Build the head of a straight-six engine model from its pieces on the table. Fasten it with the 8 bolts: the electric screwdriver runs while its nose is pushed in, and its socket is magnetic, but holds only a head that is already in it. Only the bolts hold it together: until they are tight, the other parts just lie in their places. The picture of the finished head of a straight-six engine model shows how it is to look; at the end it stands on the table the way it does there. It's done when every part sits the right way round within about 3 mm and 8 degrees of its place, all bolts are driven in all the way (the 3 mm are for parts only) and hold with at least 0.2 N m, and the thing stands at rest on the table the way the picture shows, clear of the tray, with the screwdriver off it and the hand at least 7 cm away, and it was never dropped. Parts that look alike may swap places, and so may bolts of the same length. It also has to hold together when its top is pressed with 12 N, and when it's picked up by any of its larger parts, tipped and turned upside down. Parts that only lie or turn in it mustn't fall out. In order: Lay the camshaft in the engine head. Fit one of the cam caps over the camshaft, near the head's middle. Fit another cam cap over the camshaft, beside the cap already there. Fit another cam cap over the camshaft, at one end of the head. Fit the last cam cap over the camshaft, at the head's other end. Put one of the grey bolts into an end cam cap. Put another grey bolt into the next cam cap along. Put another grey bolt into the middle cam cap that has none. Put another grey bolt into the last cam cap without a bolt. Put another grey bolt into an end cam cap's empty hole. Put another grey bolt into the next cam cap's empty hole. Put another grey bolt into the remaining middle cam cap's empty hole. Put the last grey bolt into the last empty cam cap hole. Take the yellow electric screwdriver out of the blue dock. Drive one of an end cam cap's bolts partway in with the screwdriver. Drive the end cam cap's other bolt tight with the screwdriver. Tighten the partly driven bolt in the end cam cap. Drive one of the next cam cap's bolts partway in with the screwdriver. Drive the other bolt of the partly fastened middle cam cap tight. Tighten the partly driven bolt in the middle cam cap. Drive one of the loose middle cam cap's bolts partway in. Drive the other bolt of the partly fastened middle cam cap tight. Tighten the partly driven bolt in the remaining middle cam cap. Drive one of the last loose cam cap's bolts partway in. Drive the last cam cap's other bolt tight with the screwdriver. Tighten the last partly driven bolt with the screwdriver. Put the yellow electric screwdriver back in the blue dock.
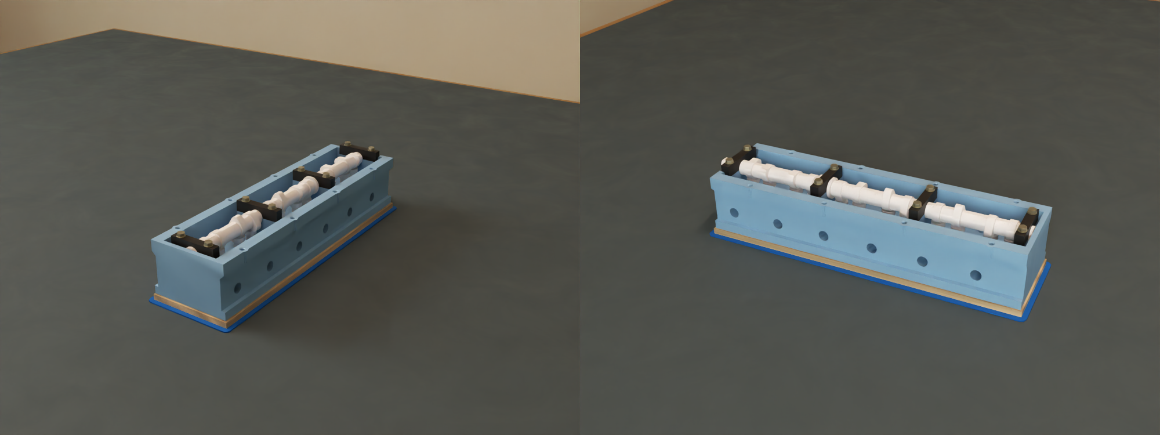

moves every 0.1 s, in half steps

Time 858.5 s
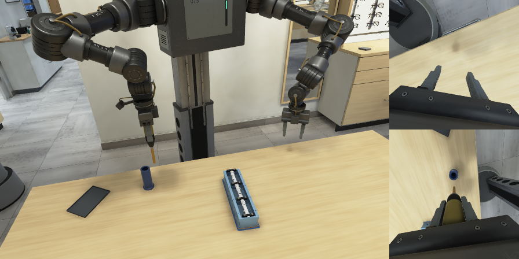C531 R446629450500600500482500598035e398531433 L601664493500600500592500461060e642557521

R441498500499514502500
R460502501499512502500
R473506499500508500500e463512532
R483506500500504500500
R489506500
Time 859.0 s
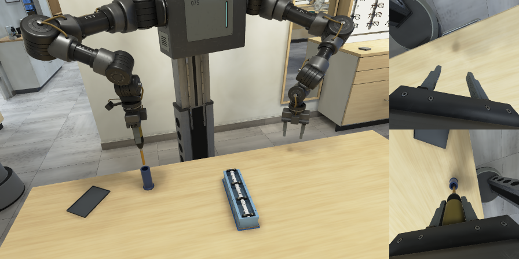C531 R438631450499600500489500599035e385532443 L602664492500600500592500461060e642558521

hold
hold
hold
hold
hold
hold
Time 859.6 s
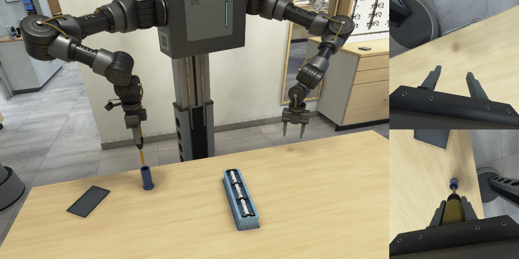C531 R438631450499600500489500599035e385533443 L602664492500600500592500461060e642558521

hold
hold
hold
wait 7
R499500502
R502504501
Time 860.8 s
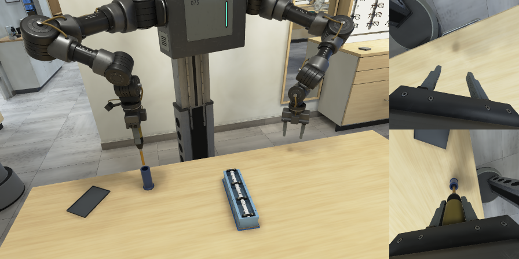C531 R437631450499600500489500599035e385533443 L602664492500600500592500461060e642558521

R502510501
R502520501
R502530501
R504536501
R504542501
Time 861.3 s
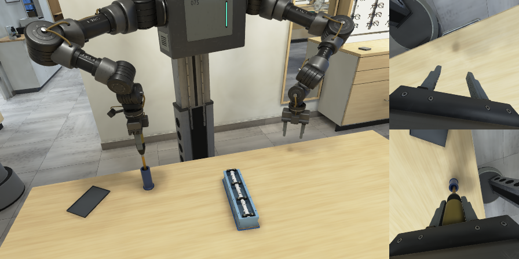C531 R438639450499600500489499599035e386536442 L601664492500600500592500461060e642558521

R500548500
R498552499
R498554499
R500550500
R500538500
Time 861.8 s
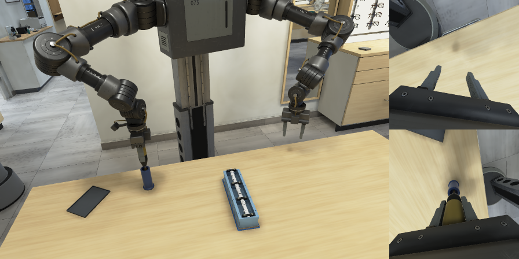C531 R438653450499600501489499599035e389544441 L601664492500600500592500461060e642558521

R499522502
R499510502
hold
hold
R500496500
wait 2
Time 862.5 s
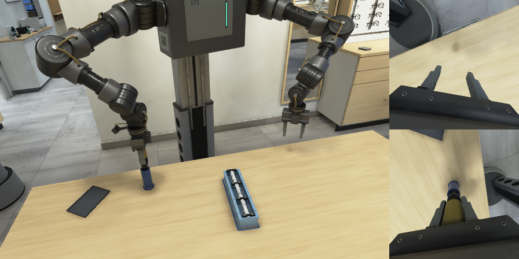C531 R438655450499600500489499599035e390546441 L602664492500600500592500461060e642558521

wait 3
R500500500
R500502500
R500504500
R502506501e505500498
R502508501
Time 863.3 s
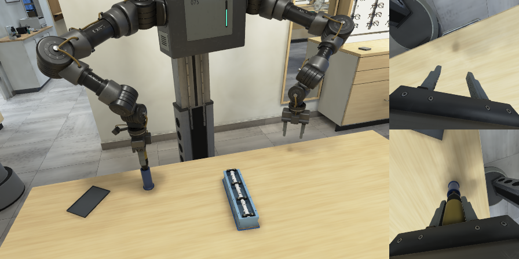C531 R438657450499600500489499599035e391547441 L601664492500600500592500461060e642558521

R500506500
R499506502
R500504500
R500506500
R502506501
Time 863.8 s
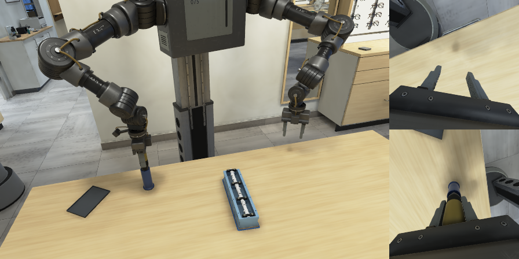C531 R438659450499600500489500599035e391548441 L601664492500600500592500461060e642558521

R501504503
R503502503
R501498503
hold
hold
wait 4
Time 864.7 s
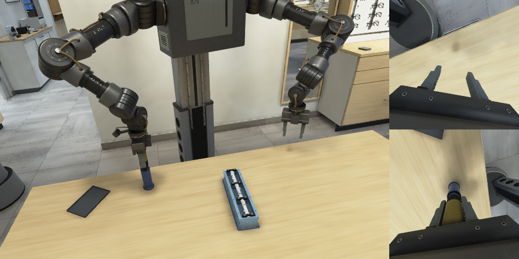C531 R438659450499600500489500599035e391548441 L601664492500600500592500461060e642558521

hold
hold
R503500503501500498528
hold
hold
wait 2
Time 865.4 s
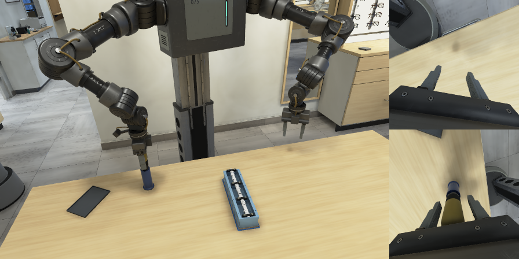C531 R438659451500600500489500599063e391548441 L602664493500600500592500461060e642558521

hold
hold
R500498500
hold
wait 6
R500494500
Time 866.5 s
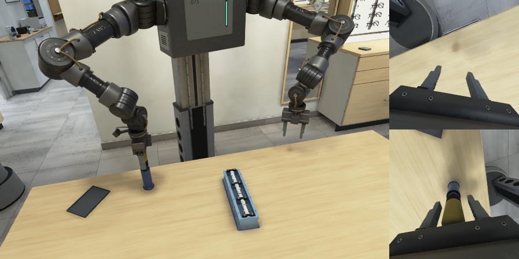C531 R438659450500600500489500599063e391548441 L602664493500600500592500461060e642558521

R500486500
R500470500
R500454500
R498436499
R500424500
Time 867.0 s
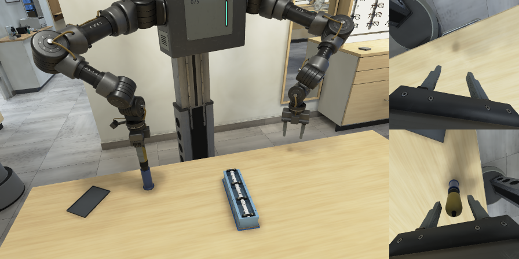C531 R438647450500600500489500599063e388543442 L602664492500600500592500461060e642558521

R500424500
R500434500
R500450500
R500466500
R499482502
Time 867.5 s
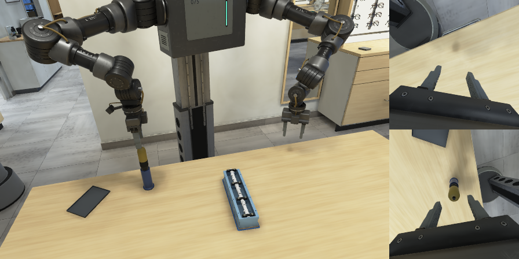C531 R438633450500600500489500599063e384535444 L602664493500600500592500461060e642558521

hold
R500498500
hold
hold
hold
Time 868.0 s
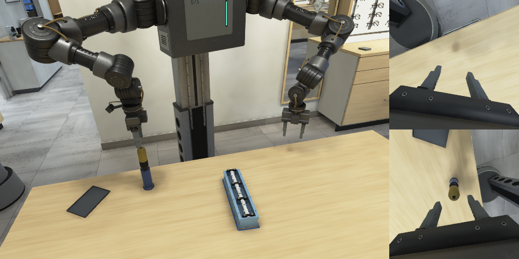C531 R438633450500600500489500599063e384535444 L602664493500600500592500461060e642558521

hold
hold
hold
hold
hold
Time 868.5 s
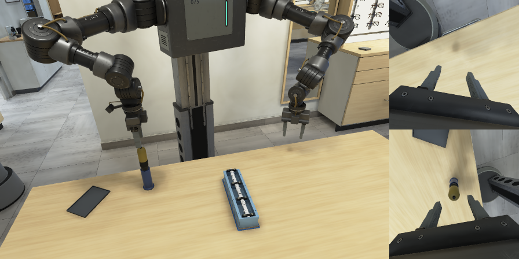C531 R438633450500600500489500599063e384535444 L602664493500600500592500461060e642558521

done
